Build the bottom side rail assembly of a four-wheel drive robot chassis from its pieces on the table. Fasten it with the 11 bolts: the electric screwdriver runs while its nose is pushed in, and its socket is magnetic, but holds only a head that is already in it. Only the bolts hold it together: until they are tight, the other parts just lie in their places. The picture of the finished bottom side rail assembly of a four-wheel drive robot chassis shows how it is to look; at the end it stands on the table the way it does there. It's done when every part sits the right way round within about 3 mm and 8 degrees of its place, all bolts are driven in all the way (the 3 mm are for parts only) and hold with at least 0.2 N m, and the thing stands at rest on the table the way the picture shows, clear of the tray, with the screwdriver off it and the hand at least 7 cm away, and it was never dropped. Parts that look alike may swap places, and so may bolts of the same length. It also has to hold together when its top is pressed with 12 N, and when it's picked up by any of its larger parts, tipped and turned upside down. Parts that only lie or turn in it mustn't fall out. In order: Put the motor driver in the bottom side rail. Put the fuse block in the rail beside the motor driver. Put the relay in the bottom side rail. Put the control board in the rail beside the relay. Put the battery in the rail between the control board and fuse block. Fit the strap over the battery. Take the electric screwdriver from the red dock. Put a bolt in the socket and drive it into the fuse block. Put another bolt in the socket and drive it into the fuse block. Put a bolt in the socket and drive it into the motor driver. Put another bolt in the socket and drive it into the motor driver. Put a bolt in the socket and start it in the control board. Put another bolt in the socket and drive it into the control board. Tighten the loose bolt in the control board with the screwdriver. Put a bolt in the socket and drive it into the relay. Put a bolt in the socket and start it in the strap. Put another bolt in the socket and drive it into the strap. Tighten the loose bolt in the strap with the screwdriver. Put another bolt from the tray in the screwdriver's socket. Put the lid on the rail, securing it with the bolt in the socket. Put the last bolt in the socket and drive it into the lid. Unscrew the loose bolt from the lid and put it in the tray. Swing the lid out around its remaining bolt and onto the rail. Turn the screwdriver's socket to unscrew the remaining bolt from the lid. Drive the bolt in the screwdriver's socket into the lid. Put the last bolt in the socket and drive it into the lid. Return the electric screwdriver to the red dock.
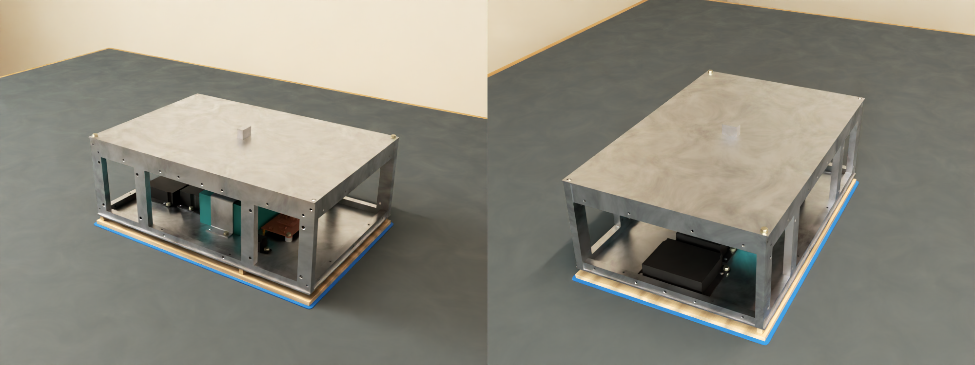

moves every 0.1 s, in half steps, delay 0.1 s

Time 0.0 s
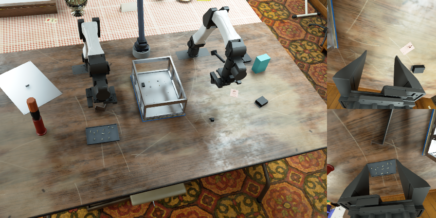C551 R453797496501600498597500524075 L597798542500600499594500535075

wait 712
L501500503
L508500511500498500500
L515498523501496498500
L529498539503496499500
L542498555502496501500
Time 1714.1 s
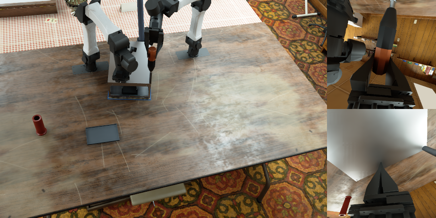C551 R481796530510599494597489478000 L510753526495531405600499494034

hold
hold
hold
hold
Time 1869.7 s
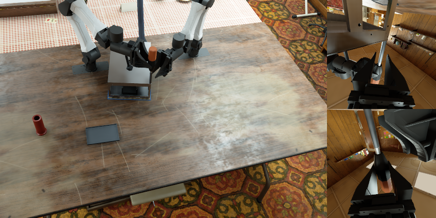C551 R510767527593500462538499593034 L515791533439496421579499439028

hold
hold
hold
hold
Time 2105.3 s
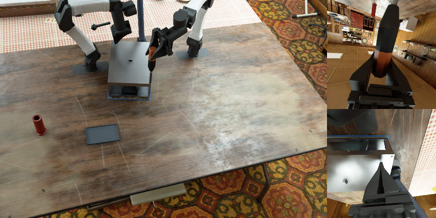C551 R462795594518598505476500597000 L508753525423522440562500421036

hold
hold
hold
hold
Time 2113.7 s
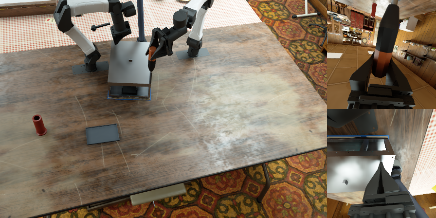C551 R462796593519598505476499597000 L508753525423522440562500421036

L503448472479494510500
L506446470478490509500
L511444465475488510500
L516442459475484510500
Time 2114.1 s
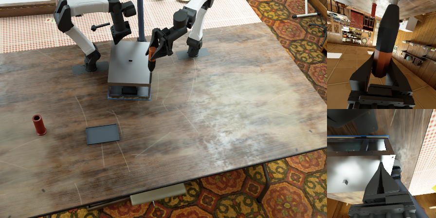C551 R462796593519598505476499597000 L508753525423522440562501422036

L521440454473482509500
L521438454473482509500
hold
hold
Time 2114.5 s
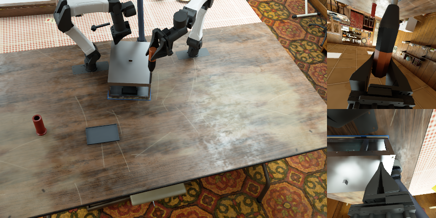C551 R462796593519598505476499597000 L508753524423522440562502422036

hold
hold
hold
hold
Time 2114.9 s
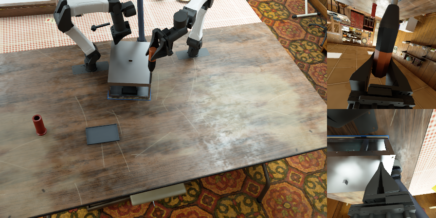C551 R462796593519598505476499597000 L508753524423522440562502421036

hold
hold
hold
hold
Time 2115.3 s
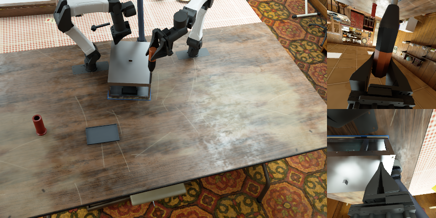C551 R462796593519598505476499597000 L508753524423522440562502421036

hold
hold
hold
hold
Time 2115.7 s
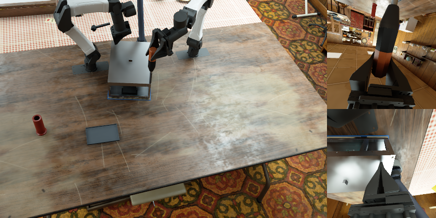C551 R462796593519598505476499597000 L508753524423522440562502421036

hold
hold
hold
hold
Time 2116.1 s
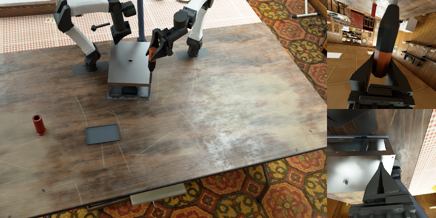C551 R462796593519598505476499597000 L508753524423522440562502422036

hold
hold
hold
hold
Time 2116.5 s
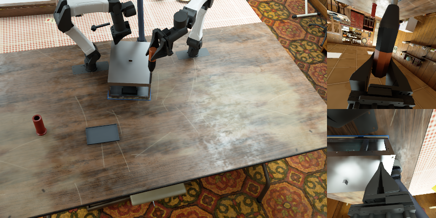C551 R462796593519598505476499597000 L508753524423522440562502422036

hold
hold
hold
hold
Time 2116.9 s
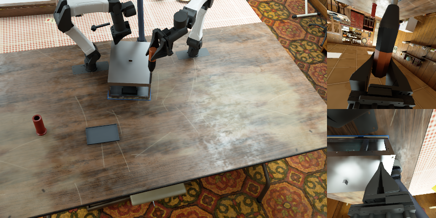C551 R462796593519598505476499597000 L508753524423522440562502422036

hold
hold
hold
hold
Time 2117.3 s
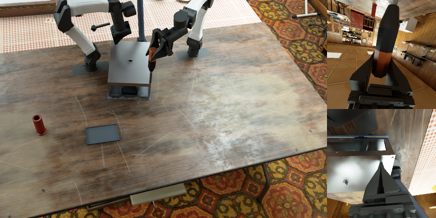C551 R462796593519598505476499597000 L508753524423522440562502422036

hold
hold
hold
hold
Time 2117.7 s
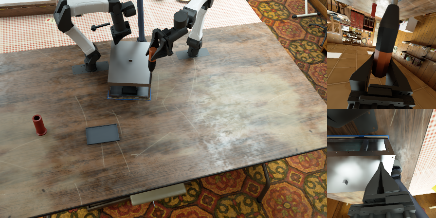C551 R462796593519598505476499597000 L508753524423522440562502422036

hold
hold
hold
hold
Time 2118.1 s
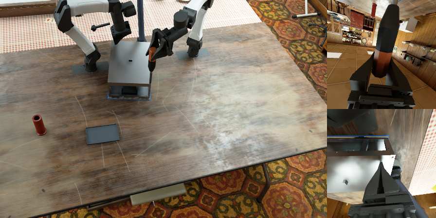C551 R462796593519598505476499597000 L508753524423522440562502422036

hold
hold
hold
hold
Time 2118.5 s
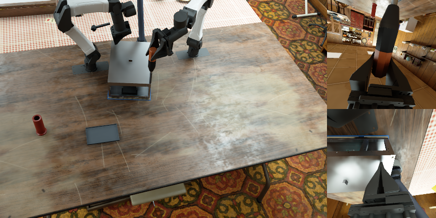C551 R462796593519598505476499597000 L508753524423522440562502422036

hold
hold
hold
hold
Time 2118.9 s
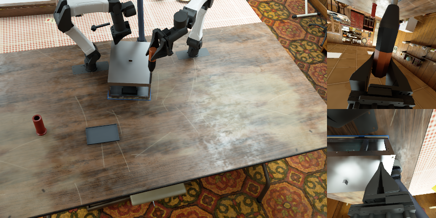C551 R462796593519598505476499597000 L508753524423522440562502422036

hold
hold
hold
hold
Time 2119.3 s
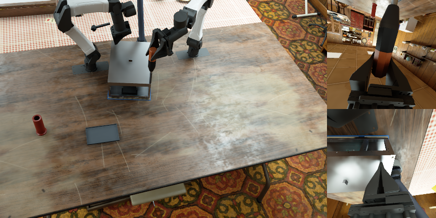C551 R462796593519598505476499597000 L508753524423522440562502422036

hold
hold
hold
hold
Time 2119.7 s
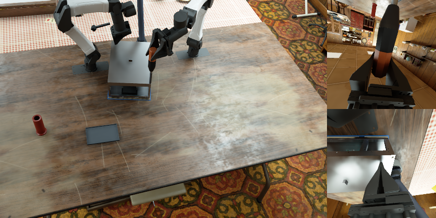C551 R462796593519598505476499597000 L508753524423522440562502422036

hold
hold
hold
hold
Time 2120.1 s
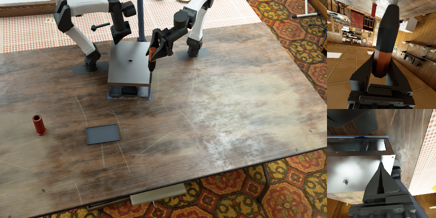C551 R462796593519598505476499597000 L508753524423522440562502421036

hold
hold
hold
hold
